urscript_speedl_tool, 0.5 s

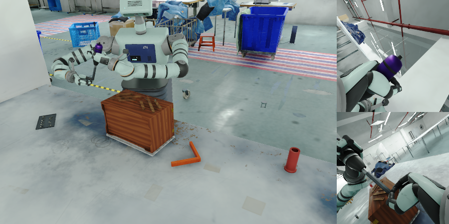R -396 487 1212, 98 18 10, 9 6 -99, 0, tips 15 34 89, 16 45 91, 6 38 53. L -381 328 1239, -59 -35 73, 69 25 68, 0, tips 14 -26 104, 16 -32 99, 5 -37 69. Base. Camera 750, -2 49 87, 100 4 0

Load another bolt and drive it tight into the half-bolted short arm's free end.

speedl(in_tool([0.000, 0.000, -0.001, 0.00, 0.00, 0.00]), a=5) # right
rq_move(255) # right
set_thumb([0.000, 0.000, 0.000]) # right
set_index([0.000, 0.000, 0.000]) # right
set_middle([0.000, 0.000, 0.000]) # right
speedl(in_tool([-0.001, -0.016, -0.001, 0.36, -0.01, 0.03]), a=5) # left
rq_move(255) # left
set_thumb([0.002, -0.020, -0.024]) # left
set_index([0.004, 0.016, -0.009]) # left
set_middle([0.000, 0.000, 0.000]) # left
set_base([0.000, 0.000, 0.000])
